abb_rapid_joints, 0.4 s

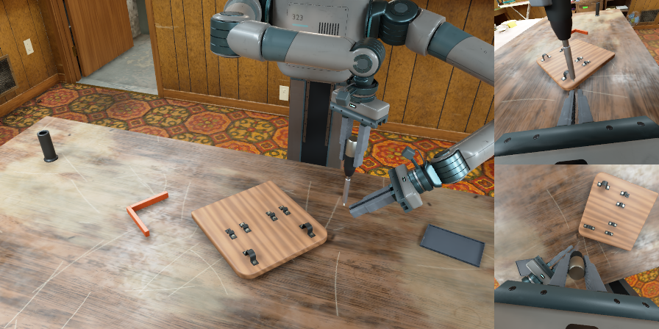R joints 98 -9 -91 76 -82 90 114, 551 196 248, 0 0 -100, -49 -87 0, 31. L joints 62 68 -88 109 122 -31 114, 541 226 78, 20 -78 -59, -97 -25 1, 7. Torso joints 693. Base. Camera 1486 259 857, -77 -28 -57, -33 94 -1
T_ROB_R: MoveAbsJ [98.0,-9.0,-90.9,76.0,-82.2,89.8,114.4], vmax, fine, tool0;
T_ROB_R: g_MoveTo 31.4;
T_ROB_L: MoveAbsJ [61.6,67.6,-88.5,109.3,121.8,-31.5,114.4], vmax, fine, tool0;
T_ROB_L: g_MoveTo 7.4;
Set_torso [693.3];
Set_base [0.0,0.0,0.0];

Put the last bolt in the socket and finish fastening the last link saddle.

T_ROB_R: MoveAbsJ [97.4,3.5,-91.5,82.6,-82.8,89.9,108.5], vmax, fine, tool0;
T_ROB_R: g_MoveTo 22.0;
T_ROB_L: MoveAbsJ [57.5,73.3,-83.7,106.2,130.6,-37.7,103.1], vmax, fine, tool0;
T_ROB_L: g_MoveTo 28.2;
